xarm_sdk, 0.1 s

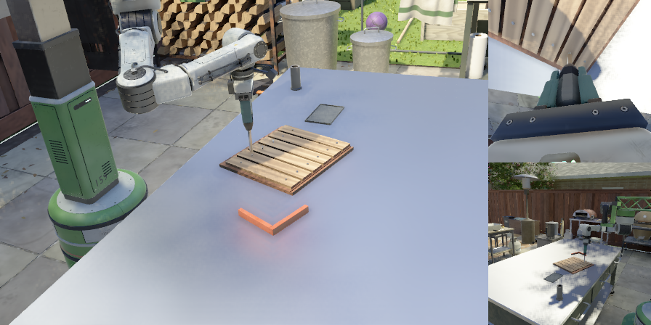R 662 2 918, 0 0 -100, 39 -92 0, 31. Base. Camera 1344 -1214 1559, -44 75 -50, 89 45 -10
arm.set_servo_cartesian([661.8, 2.2, 918.3, -179.9, -0.2, 22.9])
arm.set_gripper_position(277)
base.move(0.0, 0.0, 0.0)

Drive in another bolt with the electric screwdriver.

arm.set_servo_cartesian([665.1, 15.1, 925.3, -179.9, -0.1, 23.0])
arm.set_gripper_position(0)
base.move(0.0, -0.2, 0.0)
